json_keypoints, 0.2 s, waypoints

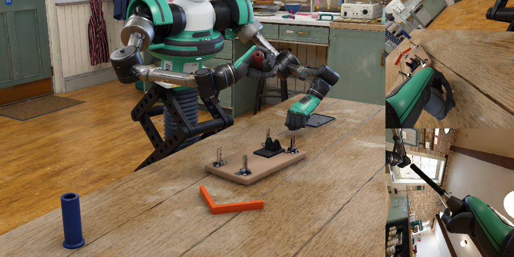R 669 -191 303, 75 64 -17, -40 64 66, 0, tips 36 62 103, 20 36 70, 5 35 71, -9 30 67, -21 29 66. L 496 102 14, -7 1 -100, 15 99 0, 0, tips 18 -40 105, 19 -54 107, 7 -44 66, -10 -42 59, -22 -41 53. Base. Camera 1612 -1289 594, -73 60 -31, 64 77 -1
{"right": {"points": [579.0, -268.0, 323.2, 673.1, -197.6, 296.7, 665.2, -184.9, 309.9], "thumb": [35.5, 62.5, 103.1], "index": [19.8, 35.8, 70.1], "middle": [5.3, 35.1, 70.5], "ring": [-8.8, 29.6, 67.4], "little": [-21.4, 28.8, 66.4]}, "left": {"points": [504.5, 100.5, 133.6, 497.9, 112.1, 13.9, 494.9, 92.3, 13.9], "thumb": [18.0, -40.4, 105.2], "index": [19.0, -53.6, 106.9], "middle": [6.8, -44.2, 65.6], "ring": [-10.3, -42.1, 58.8], "little": [-21.6, -41.2, 53.2]}, "base": [0.0, 0.0, 0.000]}

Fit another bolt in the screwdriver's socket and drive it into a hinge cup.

{"right": {"points": [578.8, -267.8, 324.3, 672.7, -197.6, 297.1, 664.9, -184.8, 310.4], "thumb": [34.6, 65.0, 101.7], "index": [20.7, 44.8, 58.1], "middle": [5.1, 41.2, 53.6], "ring": [-10.7, 39.7, 50.5], "little": [-22.1, 38.9, 44.5]}, "left": {"points": [503.8, 100.1, 140.2, 497.2, 111.7, 20.5, 494.1, 91.9, 20.5], "thumb": [18.1, -41.4, 104.5], "index": [19.1, -52.7, 106.0], "middle": [6.8, -44.2, 66.2], "ring": [-10.3, -41.3, 59.2], "little": [-21.4, -40.2, 53.8]}, "base": [0.0, 0.2, 0.000]}
